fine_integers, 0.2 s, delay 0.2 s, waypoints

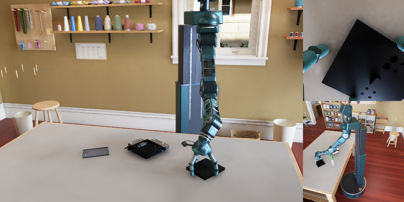R 557 -251 779, 3 -8 -100, -37 92 -8, 127, tips 0 -54 156, 70 40 152, -70 40 152. Base. Camera 1710 -802 1548, -92 25 -30, 27 96 -3
55681,-25119,77897,-5959,30693,-1245,12675,0,-5413,15636,6972,4026,15223,-6962,4020,15228,0,0,0

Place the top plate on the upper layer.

53219,-31007,85015,-5918,30675,-1258,11263,0,-5405,15636,3676,2135,15607,-3670,2182,15612,21,0,5
